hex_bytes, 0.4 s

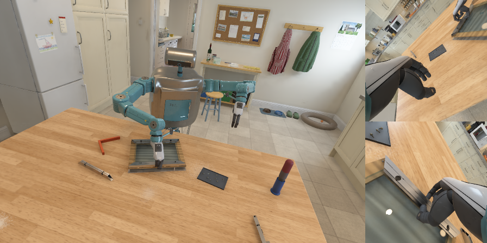R -62 705 769, -9 98 15, 22 17 -96, 10, tips 18 29 107, 18 63 108, 7 45 63. L 376 548 1017, 1 100 -1, 18 0 98, 30, tips 15 -25 124, 24 -69 126, 6 -69 125. Base. Camera 1501, 5 48 87, 99 -10 0

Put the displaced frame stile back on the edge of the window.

804816821800800800FFF800800800800800800800800800800800800800800800B0B800800800800800800800800800800800800
